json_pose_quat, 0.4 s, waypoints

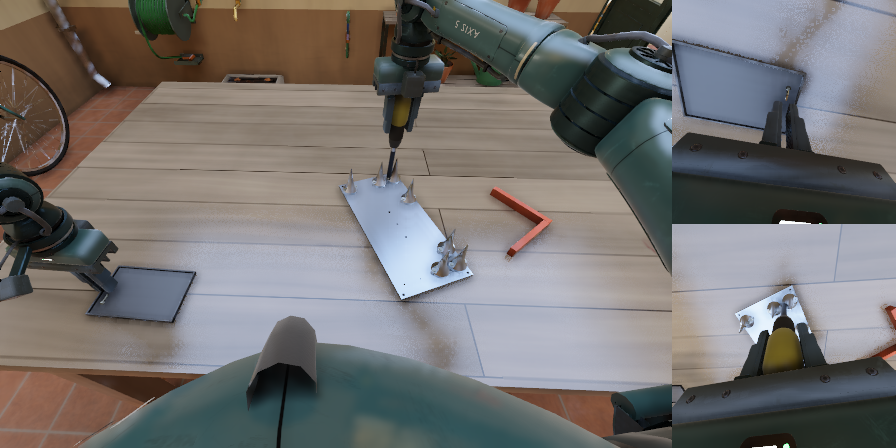R 624 -202 157, 1 0 -100, 0 -100 0, 35. L 408 347 28, 0 1 -100, 21 98 1, 7. Base. Camera 106 -10 467, 66 -8 -75, -13 -99 0
{"right": {"position": [0.624, -0.202, 0.157], "rotation": [0.001, -1.000, -0.002, -0.007], "gripper": 0.035}, "left": {"position": [0.408, 0.347, 0.028], "rotation": [0.001, 0.103, 0.995, 0.003], "gripper": 0.007}, "base": [0.000, 0.000, 0.000]}

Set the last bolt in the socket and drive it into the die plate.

{"right": {"position": [0.624, -0.202, 0.152], "rotation": [-0.004, -1.000, -0.001, -0.007], "gripper": 0.001}, "left": {"position": [0.409, 0.347, 0.028], "gripper": 0.009}}
